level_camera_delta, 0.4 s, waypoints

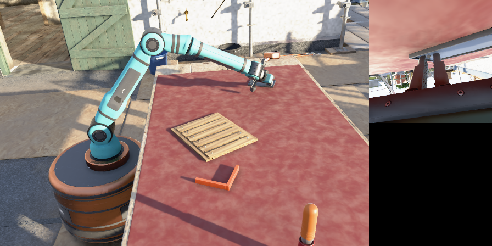R 428 814 1830, 51 62 59, -76 1 65, 12. Base. Camera 832, -4 49 87, 100 8 0

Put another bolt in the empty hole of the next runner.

R498496497499500501488 B500500500
